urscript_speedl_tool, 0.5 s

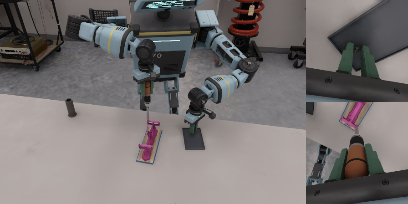R -28 605 886, 1 100 0, -84 1 -54, 30. L 206 837 881, 0 100 0, -70 0 -71, 15. Base. Camera 861, 0 60 80, 100 0 0

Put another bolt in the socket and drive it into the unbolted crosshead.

speedl(in_tool([0.000, 0.000, 0.000, 0.00, 0.00, 0.00]), a=5) # right
rq_move(255) # right
speedl(in_tool([-0.020, 0.001, -0.015, 0.00, 0.00, 0.00]), a=5) # left
rq_move(234) # left
set_base([0.000, 0.000, 0.000])
